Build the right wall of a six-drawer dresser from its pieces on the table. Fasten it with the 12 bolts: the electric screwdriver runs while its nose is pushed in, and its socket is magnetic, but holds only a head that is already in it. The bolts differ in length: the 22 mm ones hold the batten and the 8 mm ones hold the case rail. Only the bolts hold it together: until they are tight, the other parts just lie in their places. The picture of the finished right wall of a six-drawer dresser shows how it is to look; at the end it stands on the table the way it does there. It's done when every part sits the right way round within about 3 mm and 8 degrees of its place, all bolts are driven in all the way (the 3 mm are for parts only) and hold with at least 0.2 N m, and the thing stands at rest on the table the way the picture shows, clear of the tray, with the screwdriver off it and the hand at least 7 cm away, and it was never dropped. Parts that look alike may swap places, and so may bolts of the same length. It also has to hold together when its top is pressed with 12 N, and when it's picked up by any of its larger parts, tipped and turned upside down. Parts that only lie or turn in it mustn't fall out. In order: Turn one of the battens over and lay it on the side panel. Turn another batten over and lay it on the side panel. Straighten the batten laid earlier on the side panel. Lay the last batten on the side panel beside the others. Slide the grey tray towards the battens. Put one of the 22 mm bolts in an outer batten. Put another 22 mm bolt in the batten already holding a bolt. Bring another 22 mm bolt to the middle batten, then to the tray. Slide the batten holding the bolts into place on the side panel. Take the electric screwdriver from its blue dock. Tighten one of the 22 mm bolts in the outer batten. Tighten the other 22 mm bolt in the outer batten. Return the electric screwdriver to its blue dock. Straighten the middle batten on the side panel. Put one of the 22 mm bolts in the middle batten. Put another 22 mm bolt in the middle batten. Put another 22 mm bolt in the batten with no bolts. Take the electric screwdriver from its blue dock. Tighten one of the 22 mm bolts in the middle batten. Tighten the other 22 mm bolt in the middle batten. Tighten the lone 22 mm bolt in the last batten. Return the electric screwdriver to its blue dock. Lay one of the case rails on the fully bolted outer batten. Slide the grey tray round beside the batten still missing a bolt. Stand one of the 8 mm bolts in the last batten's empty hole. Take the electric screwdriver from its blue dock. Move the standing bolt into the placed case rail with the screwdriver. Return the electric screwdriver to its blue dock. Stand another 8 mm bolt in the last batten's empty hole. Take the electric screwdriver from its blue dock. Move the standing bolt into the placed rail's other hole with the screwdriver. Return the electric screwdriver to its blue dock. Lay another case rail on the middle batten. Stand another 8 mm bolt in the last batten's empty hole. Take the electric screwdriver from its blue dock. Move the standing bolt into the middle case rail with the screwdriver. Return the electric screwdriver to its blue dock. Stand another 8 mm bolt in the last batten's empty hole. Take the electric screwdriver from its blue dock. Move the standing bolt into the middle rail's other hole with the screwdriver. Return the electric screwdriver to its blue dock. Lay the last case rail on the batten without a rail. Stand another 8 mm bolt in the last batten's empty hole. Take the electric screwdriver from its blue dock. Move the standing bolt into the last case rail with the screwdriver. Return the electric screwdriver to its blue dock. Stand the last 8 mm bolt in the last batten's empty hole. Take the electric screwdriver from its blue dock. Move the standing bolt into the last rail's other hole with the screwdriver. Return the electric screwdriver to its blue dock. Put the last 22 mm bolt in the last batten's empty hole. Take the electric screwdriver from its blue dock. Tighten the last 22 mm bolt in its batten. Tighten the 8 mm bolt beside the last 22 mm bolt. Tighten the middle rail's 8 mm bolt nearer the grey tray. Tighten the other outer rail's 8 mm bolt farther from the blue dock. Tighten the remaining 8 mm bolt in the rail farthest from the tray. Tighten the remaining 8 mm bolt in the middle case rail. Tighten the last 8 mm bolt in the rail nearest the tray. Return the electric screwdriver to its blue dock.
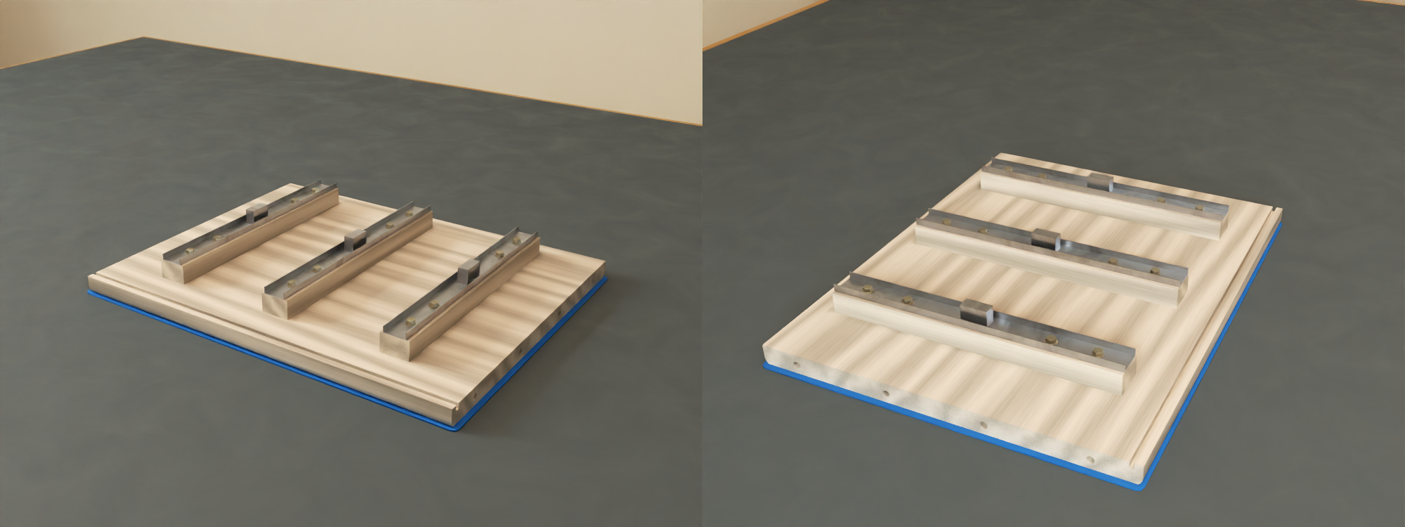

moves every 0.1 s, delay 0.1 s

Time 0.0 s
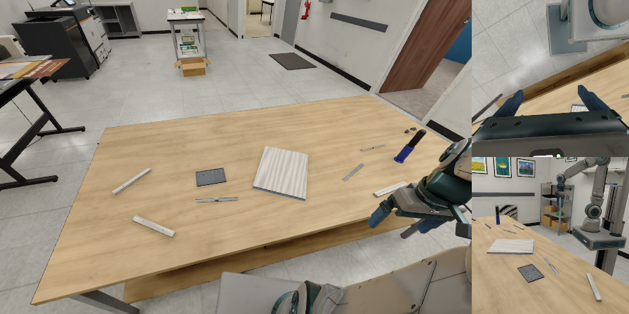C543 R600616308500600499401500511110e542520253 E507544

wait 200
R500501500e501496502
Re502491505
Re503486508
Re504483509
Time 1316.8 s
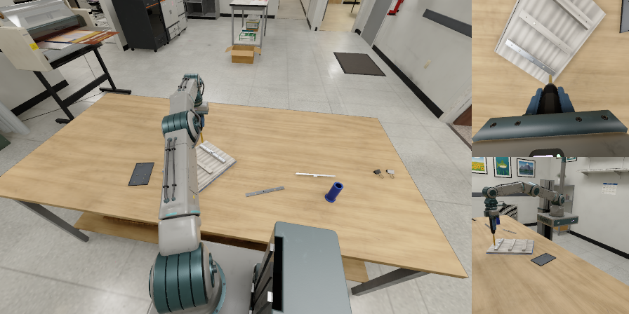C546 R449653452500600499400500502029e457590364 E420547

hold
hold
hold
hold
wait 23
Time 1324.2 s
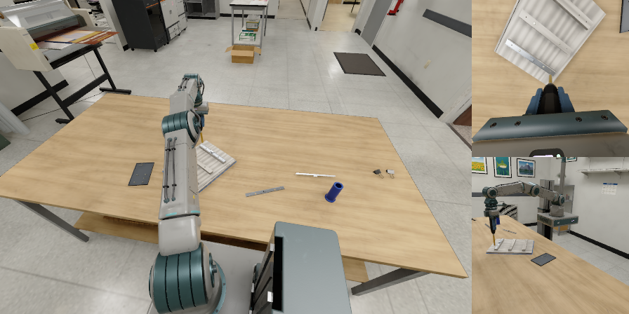C546 R449653452500600499400500502029e457590364 E420547

hold
hold
hold
hold
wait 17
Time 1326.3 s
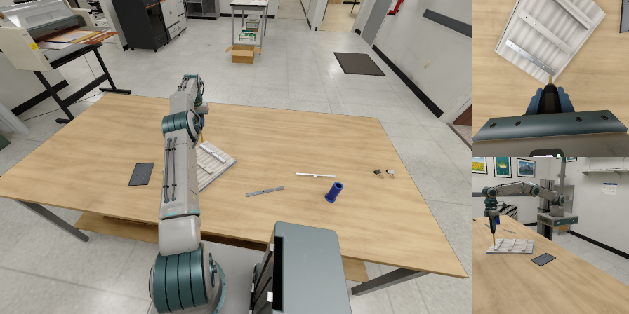C546 R449653452500600499400500502029e457590364 E420547

hold
hold
hold
hold
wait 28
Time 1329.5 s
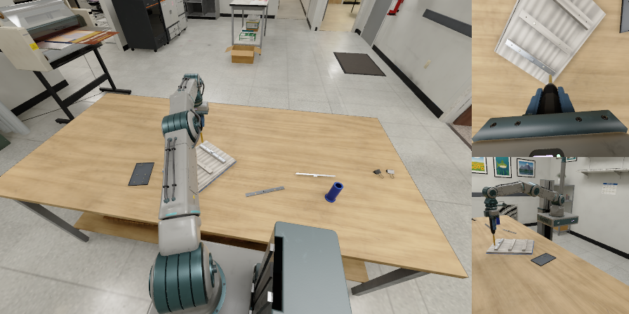C546 R449653452500600499400500502029e457590364 E420547

hold
hold
hold
hold
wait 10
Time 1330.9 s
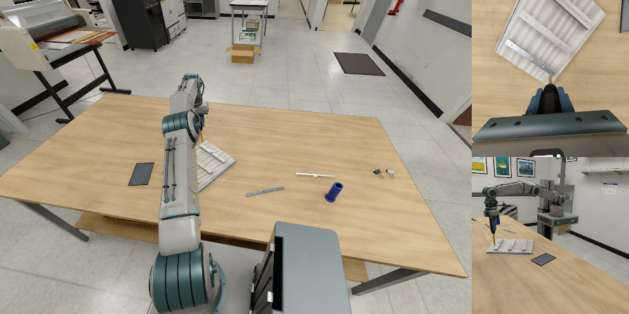C546 R449653452500600499400500502029e457590364 E420547

hold
hold
hold
hold
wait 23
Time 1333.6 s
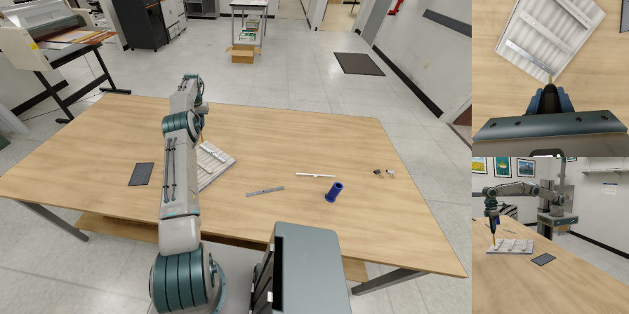C546 R449653452500600499400500502029e457590364 E420547

hold
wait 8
R500499499
R500501497
R500502495
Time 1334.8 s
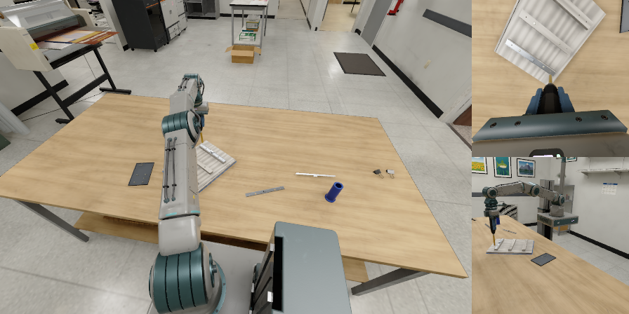C546 R449653452500600499400500502029e457589364 E420547

R500502494
R501501495
R501502495
R500502496
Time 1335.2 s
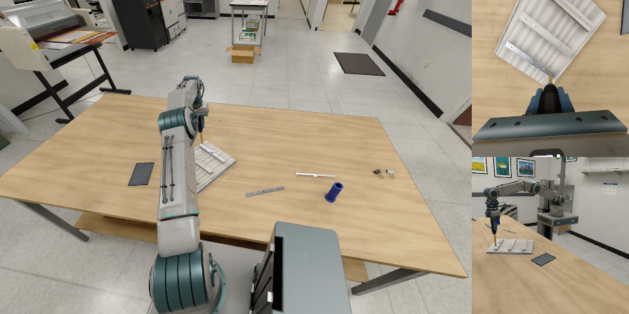C546 R450655450500600499400500502029e456584362 E420547

hold
R500501499
R500501500
R500501500
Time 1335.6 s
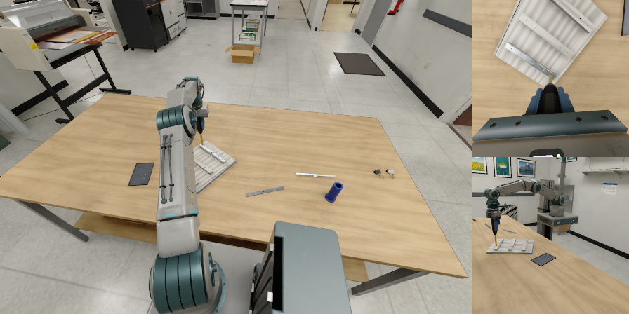C546 R450656449500600499400500502029e456584362 E420547

R500501500
R500501499
R500501499
R500498500
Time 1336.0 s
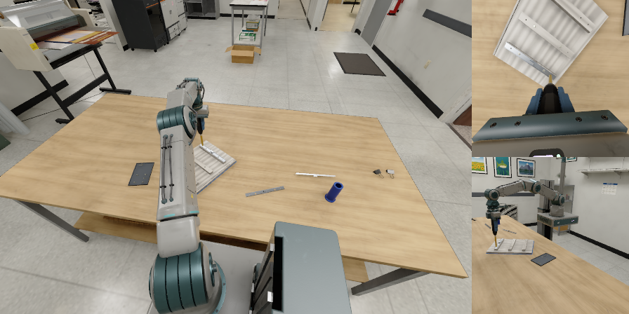C546 R450657449500600499400500502029e456584362 E420547

hold
hold
hold
hold
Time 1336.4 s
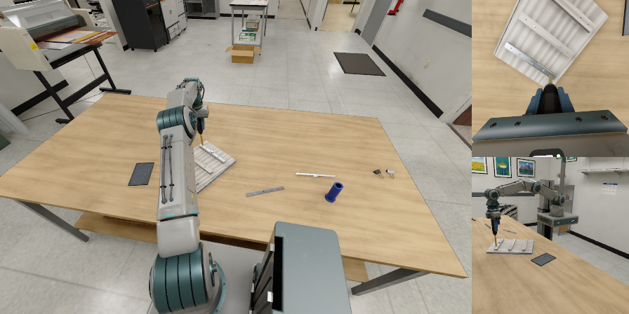C546 R450656449500600499400500502029e456584362 E420547

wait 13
R500499500
hold
R499500499
hold
R498500499
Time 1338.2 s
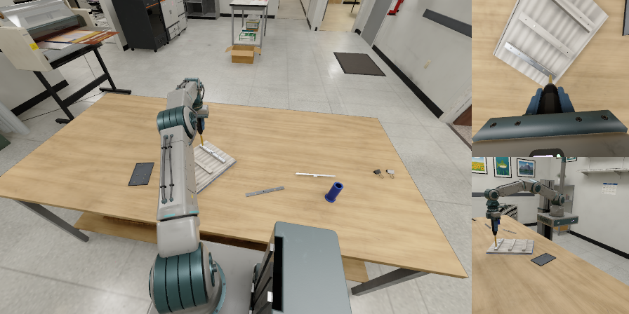C546 R449657449500600499400500502029e455584362 E420547

R500500499
hold
R502499500
R502499500
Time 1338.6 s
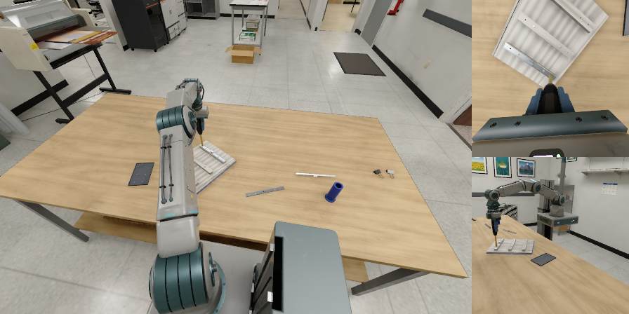C546 R449657449500600499400500502029e455584362 E420547

R501500500
R500500500
R499500500
R498500501
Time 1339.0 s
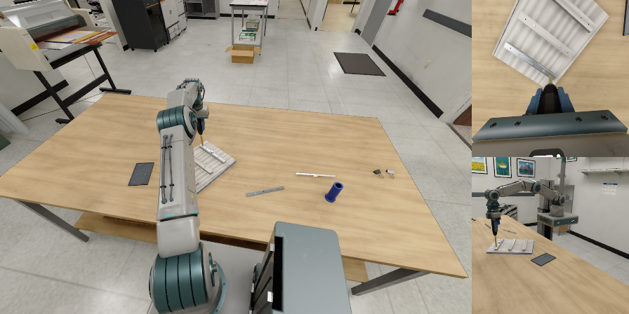C546 R450657449500600499400500502029e456585362 E420547

R499500500
R500500499
R501499498
hold
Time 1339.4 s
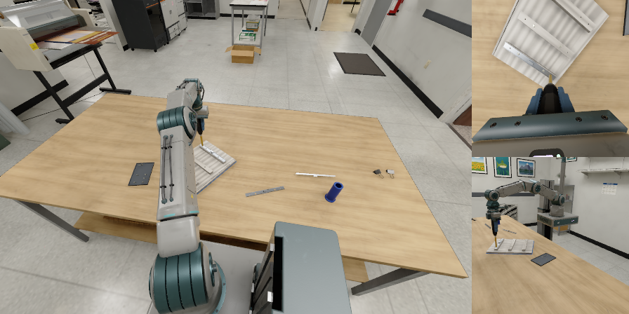C546 R449657449500600499400500502029e455584362 E420547

hold
hold
hold
R500500500
hold
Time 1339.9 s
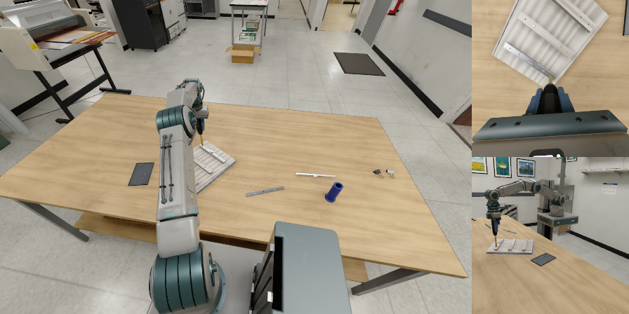C546 R449657449500600499400500502029e455584362 E420547

hold
hold
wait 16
R499499500
hold
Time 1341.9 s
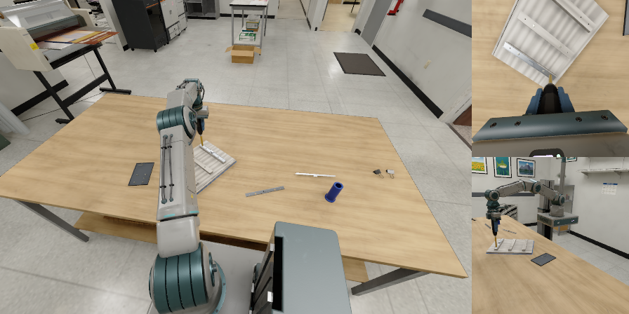C546 R449657449500600499400500502029e455584362 E420547

R500499499
hold
R501499498
R501499499
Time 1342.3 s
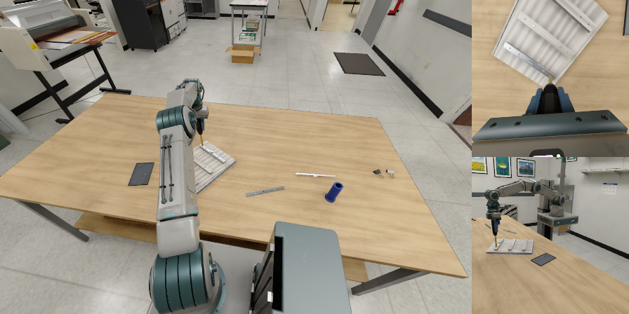C546 R449657449500600500400500502029e455584362 E420547

hold
R500500501
hold
hold
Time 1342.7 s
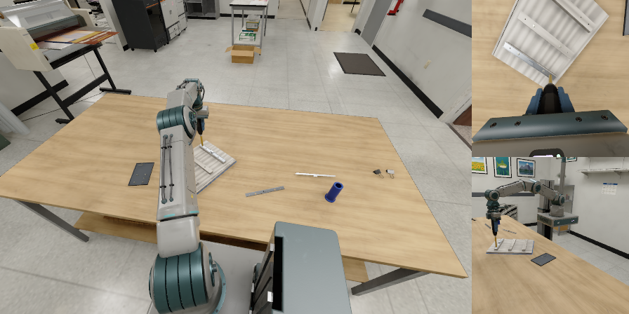C546 R449657449500600499400500502029e456585362 E420547

hold
R500499499
R499499498
hold
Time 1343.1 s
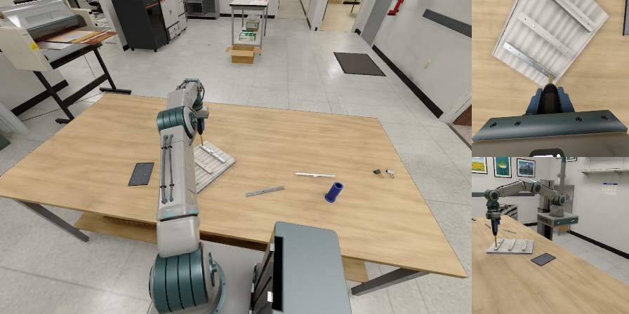C546 R449657449500600499400500502029e455584362 E420547

R500499499
R501499500
R502500500500500500500
hold
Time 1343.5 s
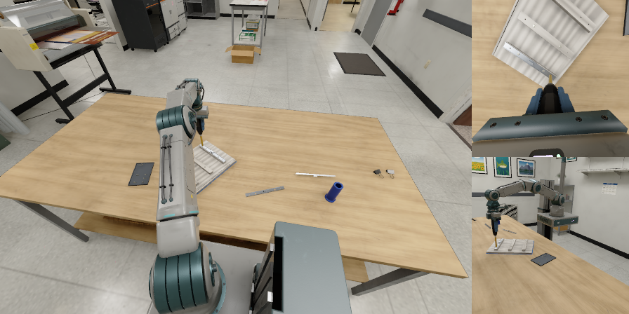C546 R449657449500600499400500502029e455584362 E420547

hold
hold
R500499500
hold
hold
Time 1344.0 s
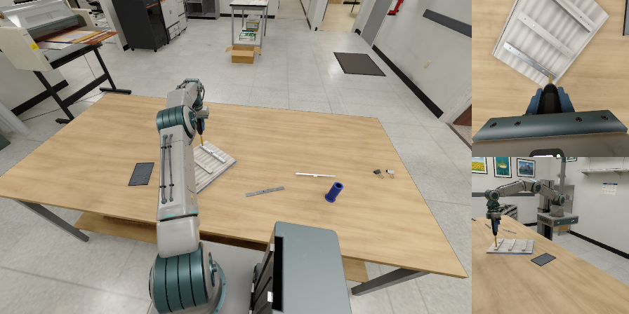C546 R449657449500600499400500502029e455584362 E420547

hold
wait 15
R500500499
hold
hold
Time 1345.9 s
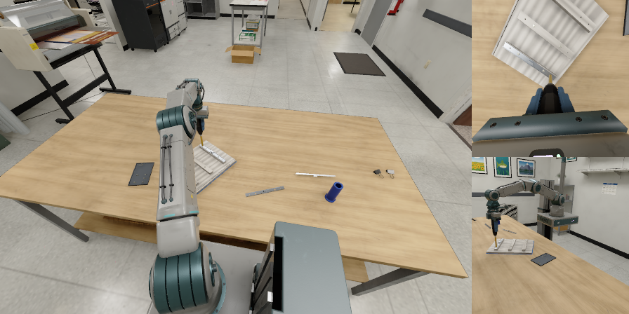C546 R449657449500600500400500502029e455584362 E420547

hold
R501499500
R501499501
hold
R500500500
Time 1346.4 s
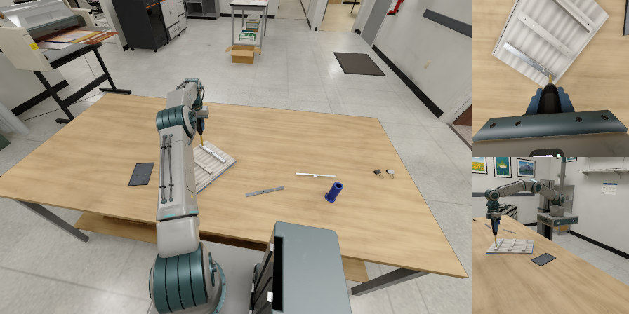C546 R450657449500600499400500502029e456584362 E420547

hold
R499499499
hold
hold
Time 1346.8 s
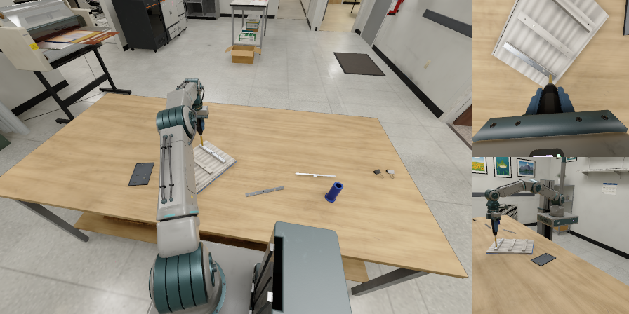C546 R449657449500600500400500502029e455584362 E420547

R501499499
R502499499
R502499500
R501500500
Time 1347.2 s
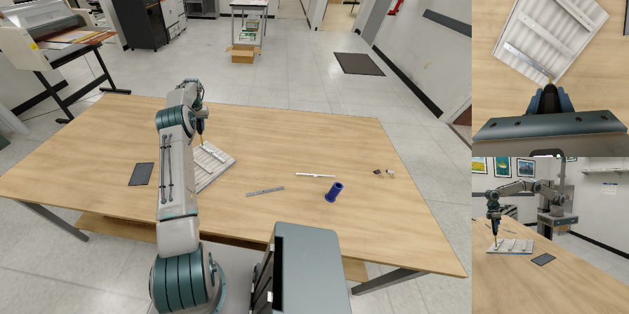C546 R450657449500600500400500502029e456583362 E420547

R500500501
R499499501
hold
hold
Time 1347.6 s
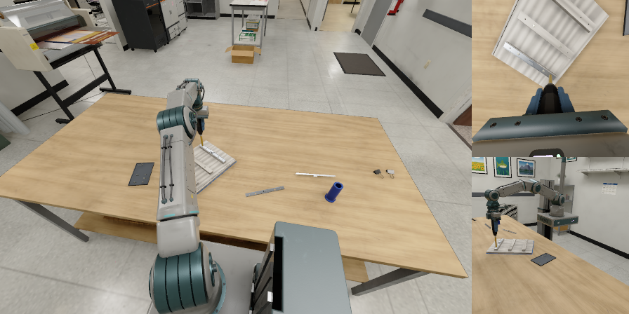C546 R449657449500600499400500502029e455585362 E420547

R500499500
hold
R500499499
hold
hold
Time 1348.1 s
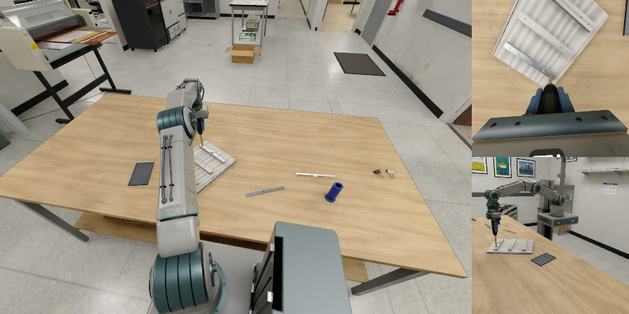C546 R449657449500600499400500502029e455584362 E420547

hold
R501500500
hold
hold
Re504500501
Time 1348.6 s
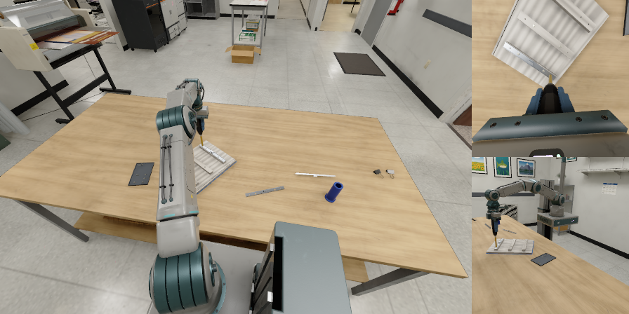C546 R449657449500600500400500502029e455584362 E420547

hold
hold
hold
hold
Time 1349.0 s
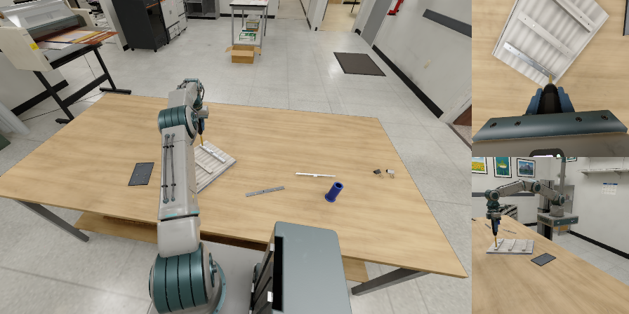C546 R449657449500600499400500502029e457584362 E420547

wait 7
R501499500
hold
hold
R499499500
hold
hold
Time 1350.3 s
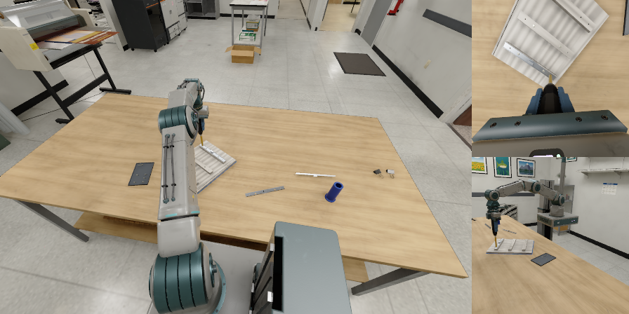C546 R449657449500600499400500502029e456584362 E420547

hold
R501500499
hold
R501500499
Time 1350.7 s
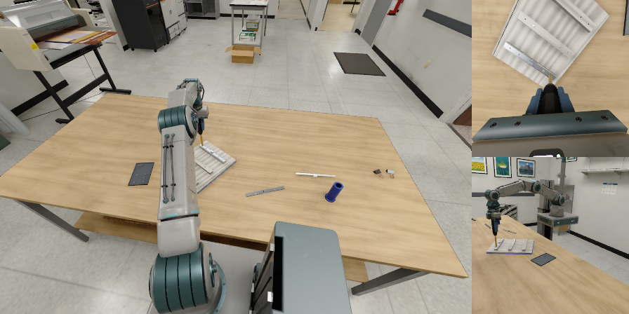C546 R449657449500600500400500502029e456584362 E420547

R501500500
R501500501
hold
R500499501
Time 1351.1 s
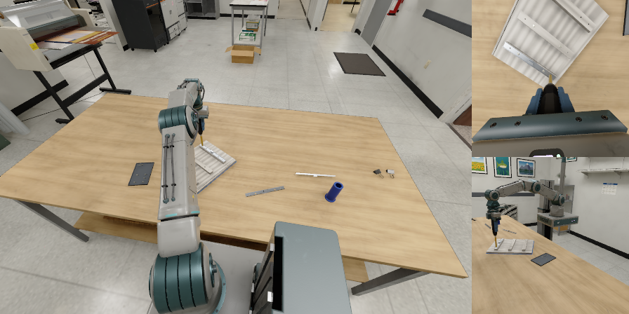C546 R450657449500600499400500502029e457584362 E420547

R500499500
R499499499
hold
hold
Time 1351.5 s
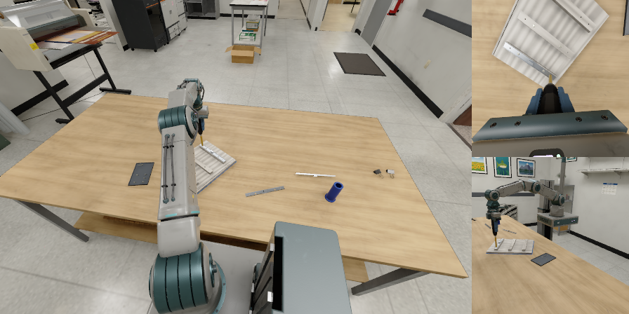C546 R449657449500600500400500502029e456584362 E420547

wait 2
R501499500
hold
R501500500
hold
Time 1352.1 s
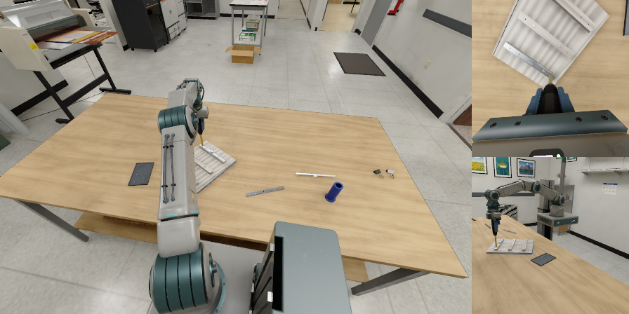C546 R449657449500600499400500502029e457584362 E420547

hold
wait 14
R500499501
hold
hold
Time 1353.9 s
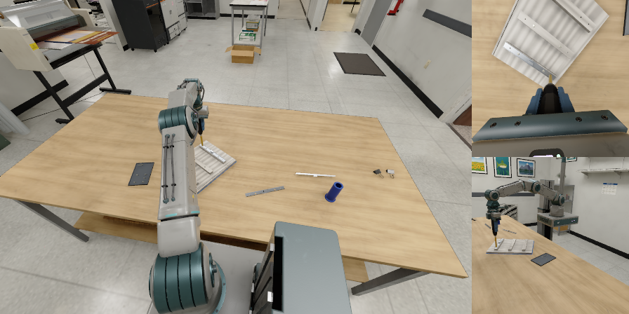C546 R449657449500600499400500502029e457584362 E420547

R500499500
R500499499
R500499498
R500499499
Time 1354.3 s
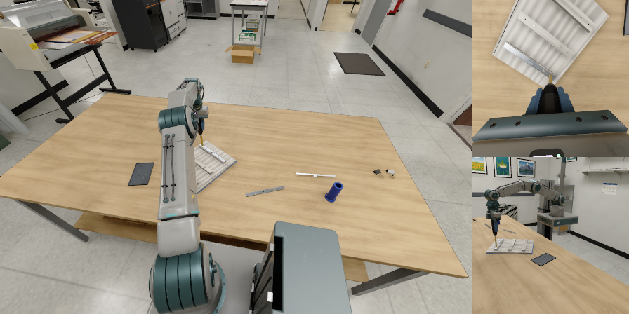C546 R449657449500600500400500502029e456583362 E420547

R501499500
R501499501
hold
hold
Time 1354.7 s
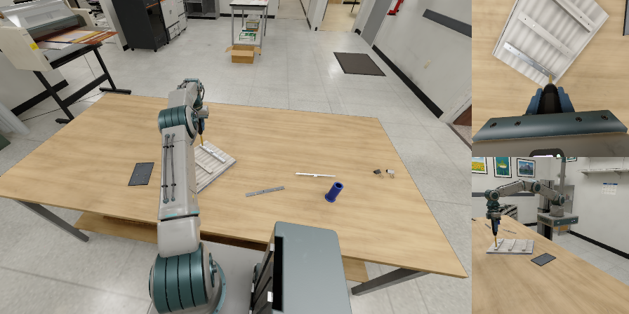C546 R449657449500600499400500502029e457584362 E420547

R500500500
R499500500
hold
hold
R500499499
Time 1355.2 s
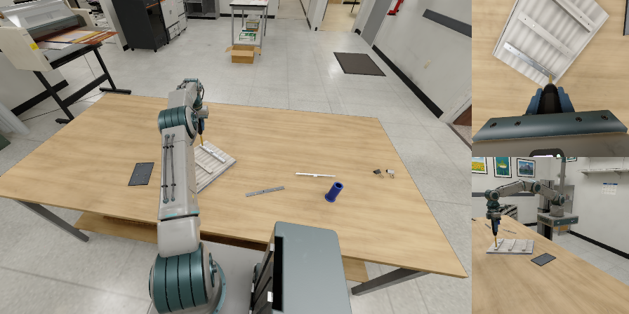C546 R449657449501600499400501502029e456584362 E420547

R501499499
hold
hold
R501500500
hold
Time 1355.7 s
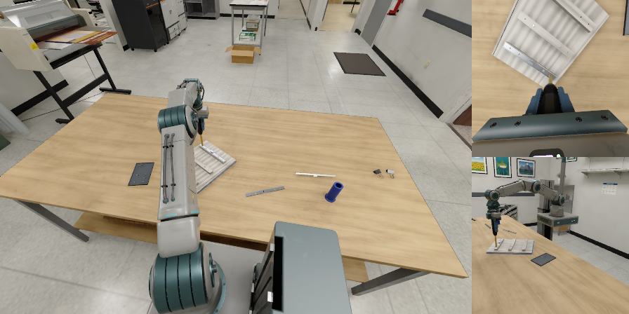C546 R449657449500600500400500502029e456583362 E420547

R500500500
hold
R500499500
hold
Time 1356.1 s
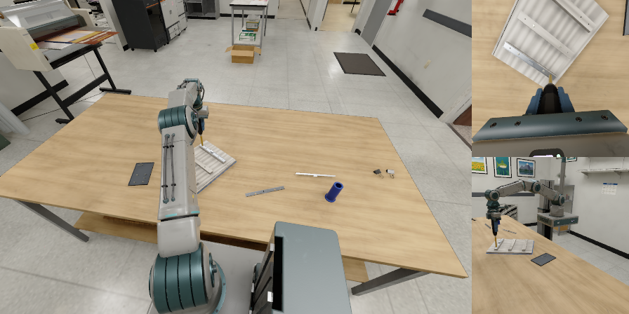C546 R449657449500600499400500502029e456584362 E420547

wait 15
R499500500
hold
R500500500
R501500500
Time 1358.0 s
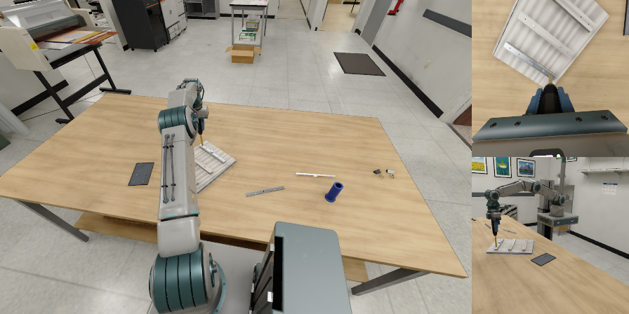C546 R449657449501600499400501502029e456584362 E420547

R502500500
hold
R500499500
R499499501
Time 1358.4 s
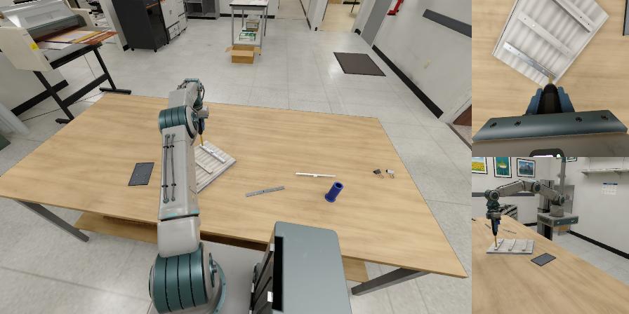C546 R450657449500600499400500502029e457584362 E420547

hold
hold
R500499500
R500499499
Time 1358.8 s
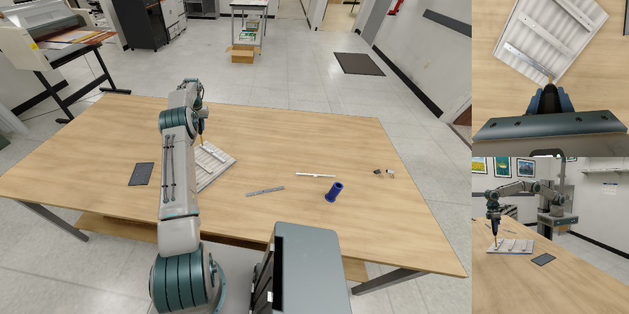C546 R449657449501600499400501502029e456585363 E420547

R501499498
R501499499
R501499500
R501500501
